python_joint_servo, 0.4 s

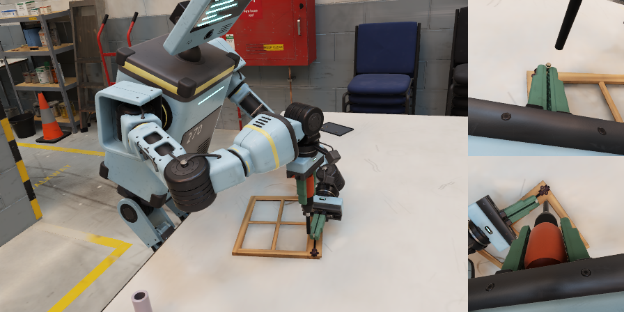R joints 104 40 -73 102 -97 101 72, 507 -194 193, 0 1 -100, -21 -98 0, 38. L joints 67 4 -58 65 -80 45 -72, 514 -163 51, 0 -94 -34, -100 0 0, 2. Torso joints 419. Base. Camera 775 -1096 755, -41 81 -42, 91 41 -11
right.servo_j([1.811, 0.693, -1.271, 1.780, -1.688, 1.766, 1.260])
right.gripper.move(0.038)
left.servo_j([1.176, 0.064, -1.014, 1.132, -1.399, 0.781, -1.251])
left.gripper.move(0.002)
torso.move(0.419)
base.move(0.000, 0.000, 0.000)

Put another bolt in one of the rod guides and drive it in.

right.servo_j([1.812, 0.692, -1.270, 1.780, -1.686, 1.767, 1.260])
right.gripper.move(0.000)
left.servo_j([1.190, 0.016, -1.027, 1.086, -1.412, 0.764, -1.249])
left.gripper.move(0.003)
